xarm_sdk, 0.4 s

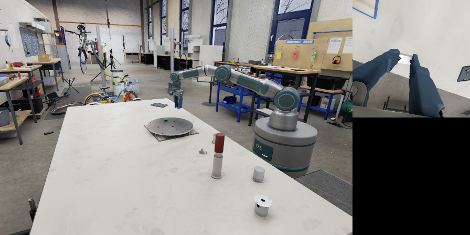R 451 -653 76, -6 -10 -99, 22 -97 8, 29. Base. Camera 1074 786 530, -37 -87 -33, -92 39 1
arm.set_servo_cartesian([451.0, -652.5, 75.5, 175.3, 4.8, 12.3])
arm.set_gripper_position(270)
base.move(0.0, 0.0, 0.0)

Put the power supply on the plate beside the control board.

arm.set_servo_cartesian([467.3, -625.4, 75.3, 179.7, 5.7, 41.5])
arm.set_gripper_position(210)
